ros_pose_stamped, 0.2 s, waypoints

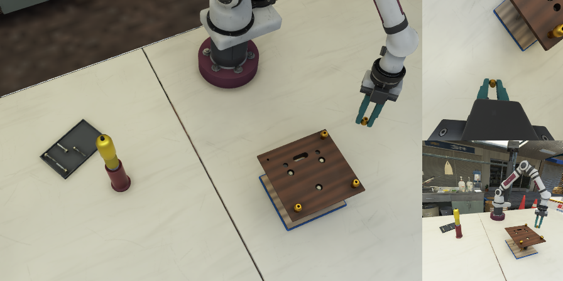R 356 196 78, 13 -11 -99, -72 -70 -2, 16. Camera 719 -395 1005, -45 21 -87, 43 90 0
pose: {position: {x: 0.3557, y: 0.1960, z: 0.0776}, orientation: {x: 0.918, y: -0.389, z: 0.080, w: 0.025}}
gripper: {position: 0.0164}

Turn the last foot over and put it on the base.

pose: {position: {x: 0.3767, y: 0.1677, z: 0.1075}, orientation: {x: 0.912, y: -0.409, z: 0.033, w: -0.009}}
gripper: {position: 0.0125}
